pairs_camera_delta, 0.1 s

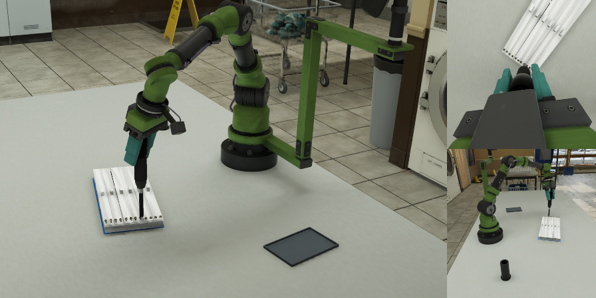R -196 14 1437, -30 80 52, 49 -33 80, 37. Camera 1538, 3 -92 -40

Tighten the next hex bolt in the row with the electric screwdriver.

position x=-1 y=+0 z=-2 rotation rx=+0.0 ry=+0.0 rz=+0.1 grip=-37
